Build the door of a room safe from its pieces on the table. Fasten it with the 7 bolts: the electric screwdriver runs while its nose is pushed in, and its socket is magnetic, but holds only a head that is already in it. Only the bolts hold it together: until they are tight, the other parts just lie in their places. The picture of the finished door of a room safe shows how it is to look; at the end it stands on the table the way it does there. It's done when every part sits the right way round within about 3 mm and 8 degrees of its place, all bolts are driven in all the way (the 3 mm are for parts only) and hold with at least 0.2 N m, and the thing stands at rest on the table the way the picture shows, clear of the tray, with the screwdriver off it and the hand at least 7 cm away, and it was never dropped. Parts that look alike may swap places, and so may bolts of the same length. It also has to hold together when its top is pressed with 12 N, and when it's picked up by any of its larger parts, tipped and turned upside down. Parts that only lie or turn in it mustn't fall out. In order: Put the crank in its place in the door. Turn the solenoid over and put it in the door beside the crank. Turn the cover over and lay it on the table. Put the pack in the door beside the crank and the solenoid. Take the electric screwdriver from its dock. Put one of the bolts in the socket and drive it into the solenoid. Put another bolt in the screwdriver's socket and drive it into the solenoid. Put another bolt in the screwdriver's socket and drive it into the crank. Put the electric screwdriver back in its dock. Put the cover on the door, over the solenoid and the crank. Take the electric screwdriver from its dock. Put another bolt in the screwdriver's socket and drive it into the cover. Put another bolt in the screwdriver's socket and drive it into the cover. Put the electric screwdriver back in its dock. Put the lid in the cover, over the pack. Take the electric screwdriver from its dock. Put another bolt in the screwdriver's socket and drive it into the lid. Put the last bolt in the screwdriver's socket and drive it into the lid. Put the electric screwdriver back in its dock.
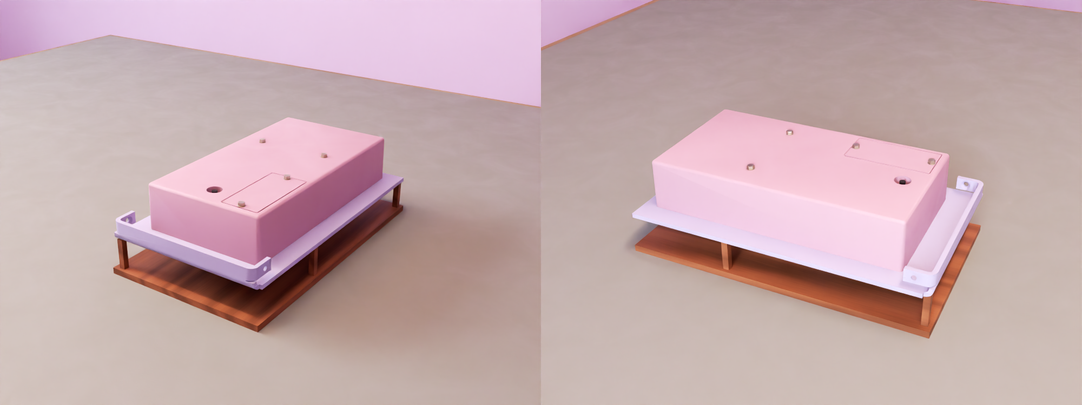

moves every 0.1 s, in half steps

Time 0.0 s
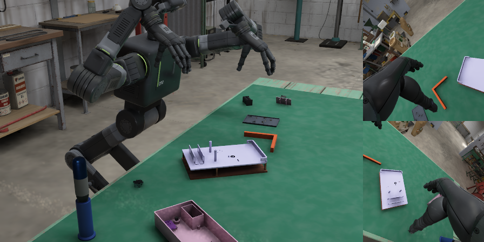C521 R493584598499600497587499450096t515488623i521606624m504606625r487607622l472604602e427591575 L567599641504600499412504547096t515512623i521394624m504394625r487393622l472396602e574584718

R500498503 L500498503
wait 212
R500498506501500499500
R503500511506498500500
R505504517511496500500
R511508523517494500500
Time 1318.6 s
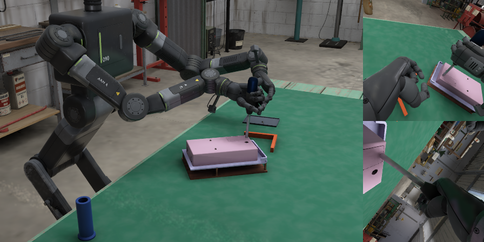C521 R562624598529511405594514530000t516543622i523552625m507551623r490537575l477536573e457622604 L571633648448562441419485556002t517466606i518440608m507457574r490460566l479461559e511620725

hold
hold
hold
R496504498
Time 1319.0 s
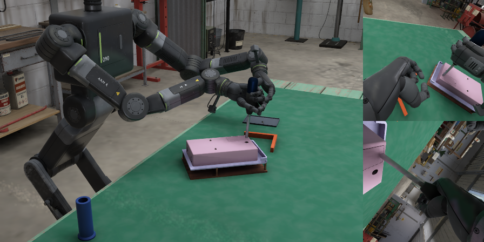C521 R562624597528511405595514530000t516543622i523552625m507551623r490537575l477536573e457622604 L571633648448562441419485556002t517466606i518440608m507457574r490460566l479461559e511620725

hold
R497496500e503494494
R497488500
R497482500e509486486
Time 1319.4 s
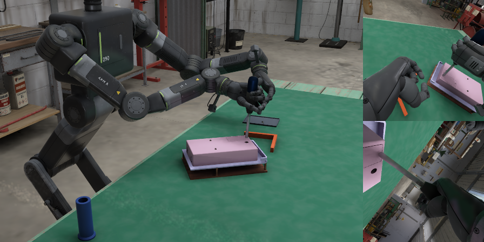C521 R562623597528511405595514529000t516543622i523552625m507551623r490537575l477536573e458621603 L571633648448562441419485556002t517466606i518440608m507457574r490460566l479461559e511620725

R496480501i500496499
hold
R494488500
hold
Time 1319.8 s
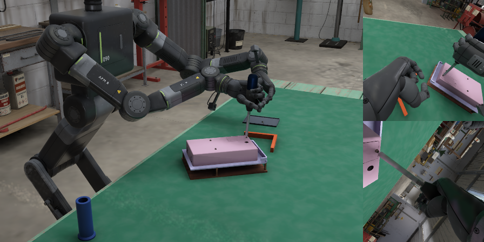C521 R562621598528510405595514529000t516544622i524553625m507551623r490537575l477536573e459620602 L571633648448562441419485556002t517466606i518440608m507457574r490460566l479461559e511620725

hold
Ri498495498
hold
hold
R497496500
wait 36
R497492500e506492494 L498498504501500499500
R497482500 L501502513504498499500
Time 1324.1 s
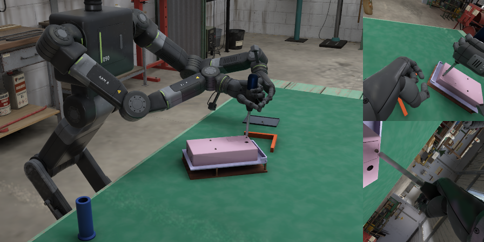C521 R562621598528510404595514529000t516544622i523552625m507551623r490537575l477536573e459620602 L571633648448562442419485556002t517466606i518440608m507457574r490460566l479461559e511620725

R497468497e512482480 L506508527509492497500
R496454496503496500500e513476471 L512516541514486495500
R490448487503486500500e506480439 L516522557523480489500
R478450471503470500500e484488396 L520526573534472487500
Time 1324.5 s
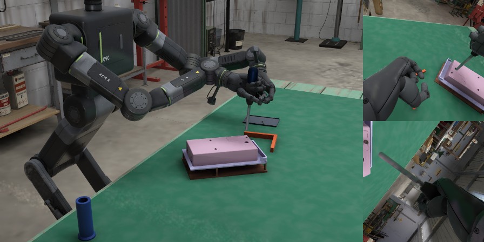C521 R562614597532510406593514533000t516544622i523552625m507551623r490537575l477536573e461616595 L574637656455569444414483547002t517466606i518440608m507457574r490460566l479461559e509619730

R467464451501454501500e454496359 L521528583543464484500
R459472437500442500500 L522526587547460483500
R456480434500440500500 L522528584549458481500
R459484440503446500500 L525534581550458480500
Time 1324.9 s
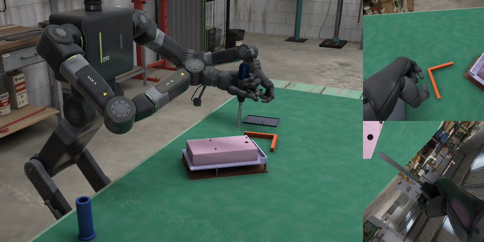C521 R557609589558510419580514559000t516544622i523552625m507551623r490537575l477536573e448616567 L578642671474586456404482522002t517466606i518440608m507457574r490460566l479461559e506616742

R467484451503458500500 L526538583550456480500
R478484463503472500500 L525542587549458481500
R488490479501484499500 L521546583544462483500
L520552573541466485500
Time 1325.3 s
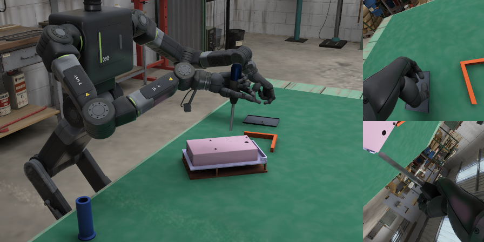C521 R552606580577510437562514578000t516544622i523552625m507551623r490537575l477536573e438612553 L585651691497599486401495487002t517466606i518440608m507457574r490460566l479461559e504615746

R494496497501498501500 L516554551531474489500
L509554530521482493500
L503546511511492495500
L499536501506496497500
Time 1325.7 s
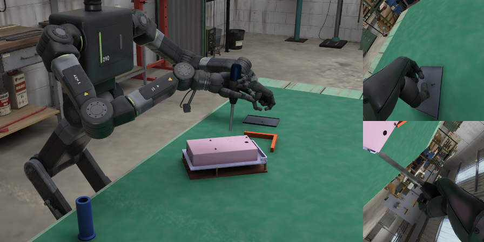C521 R552606580578510438561514578000t516544622i523552625m507551623r490537575l477536573e437611552 L587662699503600501404503473002t517466606i518440608m507457574r490460566l479461559e503618744

R497496500 L497522500
L497510500
hold
hold
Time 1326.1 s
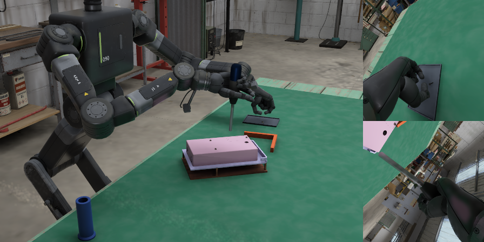C521 R552606580578510438561514578000t516544622i523552625m507551623r490537575l477536573e437611552 L587665699503600502404504473002t517466606i518440608m507457574r490460566l479461559e502619743

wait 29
L497502500t500501500i500499500
L499512501500502500500
L497528503
L497540503t500501500
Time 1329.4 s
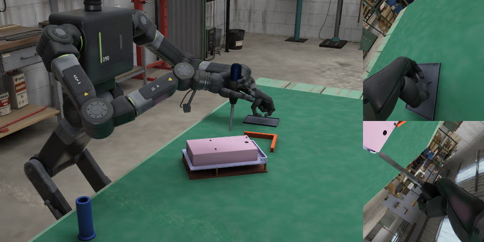C521 R552606580578510438561514578000t516544622i523552625m507551623r490537575l477536573e437611552 L587669699503600502404504473004t517467606i518439608m507457574r490460566l479461559e502620743

L494542503
L499532501
L497518500
L499506499
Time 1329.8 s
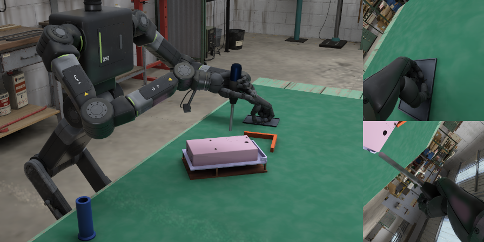C521 R552606580578510438561514578000t516544622i523552625m507551623r490537575l477536573e437611552 L587675700503600502404504473004t517467606i518439608m507457574r490460566l479461559e501622741

hold
hold
Rt501506498
Li499499501
hold
hold
hold
hold
L497500500i499498501
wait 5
Li499498502
Le490514490
hold
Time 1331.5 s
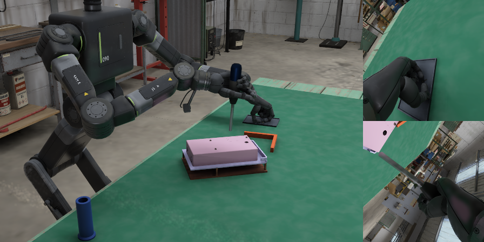C521 R552606580578510438561514578000t516544622i523552625m507551624r490537575l477536573e438611552 L587675700504600502404504473004t517467606i518439608m507457574r490460566l479461559e500623741

Lt500495500i500504501
hold
L497500500i501505500
Li501505500
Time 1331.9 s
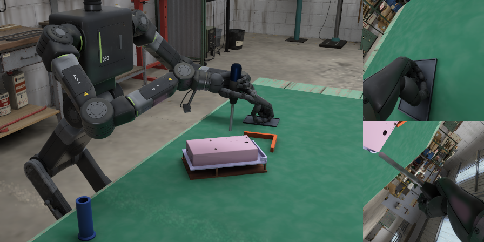C521 R552606580578510438561514578000t516544622i523552625m507551624r490537575l477536573e438611552 L588675700504600502404504473000t517463606i518442608m507457574r490460566l479461559e499624740

L496498498i501505500
Lt500503500i499500500
Lt501501499i500501499m500500499r500500499
Lt501499498i500501498m500500497r500500497l500500498
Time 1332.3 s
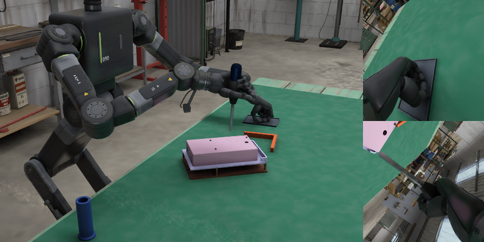C521 R552606580578510438561514578000t516544622i523552625m507551624r490537575l477536573e438611552 L587675699503600502404504473000t518464606i519445607m507457574r490460566l479461559e499624740

Lt500497499i500503499l501500497
L497498500m500500497r500500497
Lm500500497r500500497l501499497
Lm500500497r500500497
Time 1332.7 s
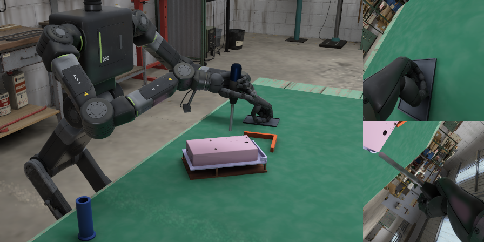C521 R552606580578510438561514578000t516544622i523552625m507551624r490537575l477536573e437611552 L587675700503600502404504473000t518462605i519448607m507457570r490460563l479461556e499624740

Lt500499500i500502500m500500497
L497498500r500499498l500499499
Lt500498500m500499498
L497500500t500498499
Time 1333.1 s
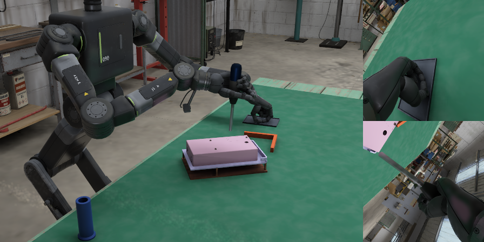C521 R552606580578510438561514578000t516544622i523552625m507551624r490537575l477536573e437611552 L587675700503600502404504473000t518462606i519448607m507457567r490460560l479460554e499624740

Lt500497499i500502499r499499499l500500499
hold
L497500500500504500500
L500500500500512500500
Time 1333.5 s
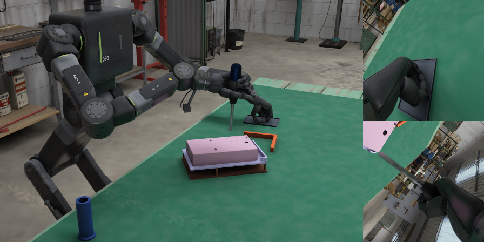C521 R552606580578510438561514578000t516544622i523552625m507551624r490537575l477536573e438611552 L587675700503600502404504474000t518461606i519448607m507456566r490459559l479459553e499624740

L500500500500522500500
L501500501500530500500
L503500500500536500500
L503498500500538500500
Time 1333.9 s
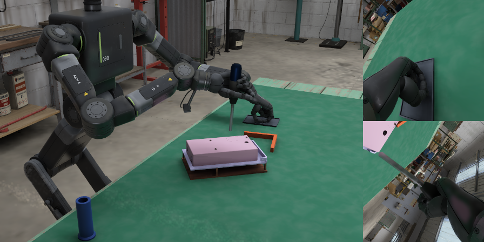C521 R552606580578510438561514578000t516544622i523552625m507551624r490537575l477536573e438611552 L588675700504600501400504492000t518461606i519448607m507456566r490459559l479459553e499621744

L503500500500540500500
L503500500500540500500
L503498500500538500500
L503498500500538500500
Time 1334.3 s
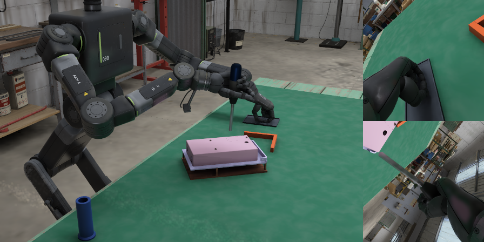C521 R552606580578510438561514578000t516544622i523552625m507551624r490537575l477536573e438611552 L590675700504600501402504518000t518461606i519448607m507456566r490459559l479459553e501617747

L503498500500538500500
L504498502500538500500
L504498502499538499500
L504498502499538499500
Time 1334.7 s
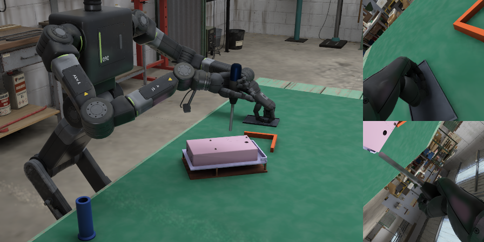C521 R552606580578510438561514578000t516544622i523552625m507551624r490537575l477536573e437611552 L591675700504600499410504543000t518461606i519448607m507456566r490459559l479459553e503613749

L503498500500538500500
L503498500500538500500
L503498500500538500500
L503500500500538500500
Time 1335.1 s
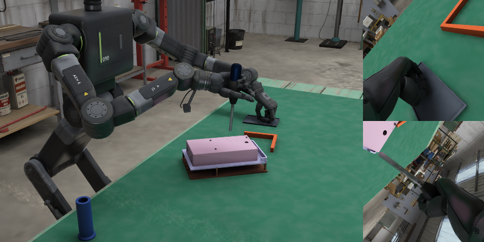C521 R552606580578510438561514578000t516544622i523552625m507551624r490537575l477536573e437611552 L592675699503600498421504562000t518461606i519448607m507456566r490459559l479459553e505612747

L503498500500538500500
L503498500500538500500
L504498502500538500500
L504498502501538499500t500498499
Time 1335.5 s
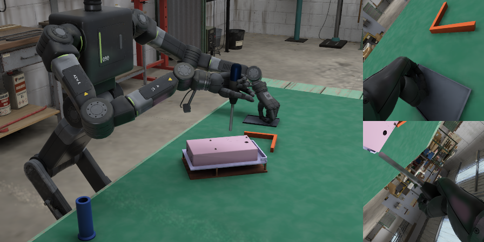C521 R552606580578510438561514578000t516544622i523552625m507551624r490537575l477536573e437611552 L593675699503600497440504580000t518461606i519448607m507456566r490459559l479459553e509612742

L503498500501538499500
L503498500500538500500
L503498500500536500500
L503498500500530500500
